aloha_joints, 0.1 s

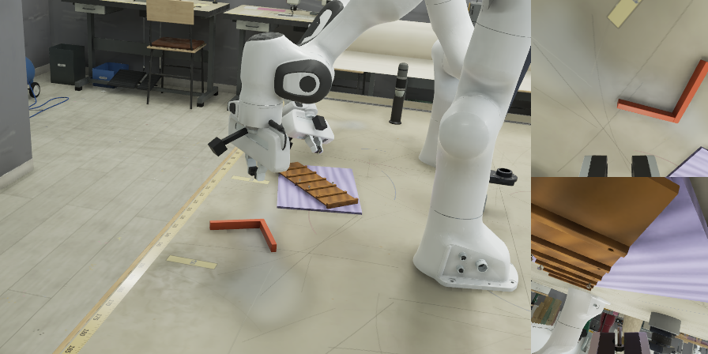R joints 22 25 0 131 54 60 3, 431 -89 76, -50 55 -67, -48 -82 -31, 6. L joints 12 -8 -27 149 -6 38 32, 481 470 200, 0 0 -100, 68 -74 0, 17. Camera 202 1715 701, 19 -91 -37, -97 -23 7
[0.208, -0.134, -0.473, 2.594, -0.101, 0.664, 0.562, 0.21, 0.392, 0.430, 0.001, 2.278, 0.937, 1.043, 0.048, 0.07]

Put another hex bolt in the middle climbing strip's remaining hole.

[0.207, -0.134, -0.472, 2.594, -0.103, 0.663, 0.563, 0.21, 0.442, 0.452, 0.035, 2.261, 1.015, 1.034, 0.297, 0.00]
